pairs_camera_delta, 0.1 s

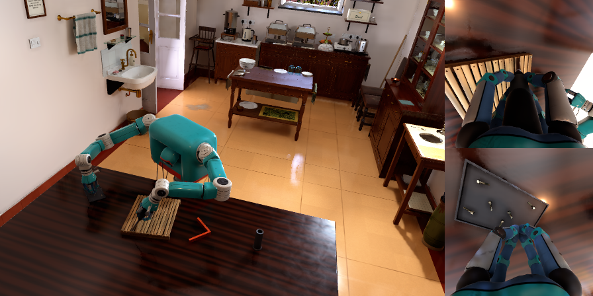R -768 258 1996, 8 89 45, 25 42 -87, 0, tips 0 -6 124, 6 0 124, 0 5 123, -5 0 123. L -404 339 1702, -55 69 47, -65 0 -76, 22, tips 0 19 123, 19 0 123, 0 -16 122, -17 0 122. Base. Camera 2069, 8 -87 -49

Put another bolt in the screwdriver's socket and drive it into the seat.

R: position x=-5 y=-8 z=+3 rotation rx=-2.9 ry=-15.5 rz=-11.8 grip=+1 thumb thumb_x=+0 thumb_y=+14 thumb_z=-8 index index_x=-20 index_y=+0 index_z=-13 middle middle_x=+0 middle_y=-19 middle_z=-12 ring ring_x=+18 ring_y=+0 ring_z=-11 | L: position x=-1 y=-18 z=-7 rotation rx=-1.1 ry=+0.7 rz=+0.7 grip=-15 thumb thumb_x=-1 thumb_y=-21 thumb_z=-12 index index_x=-29 index_y=-4 index_z=-18 middle middle_x=-5 middle_y=+32 middle_z=-24 ring ring_x=+33 ring_y=-4 ring_z=-25 | base forward=+0 left=+0 turn_left=+0.0
